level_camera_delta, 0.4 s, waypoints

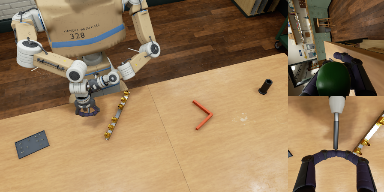R -262 1036 631, 0 100 1, 99 -1 14, 0, tips 0 -6 129, 0 6 130. L -355 1063 789, -90 42 -14, 41 91 8, 0, tips 0 2 140, 0 19 72. Base. Camera 1131, 1 81 59, 100 -1 0

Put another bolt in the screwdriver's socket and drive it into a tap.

R500500500t500502499i500495496 L502500489500500499500t500494498i499470449 B500500500
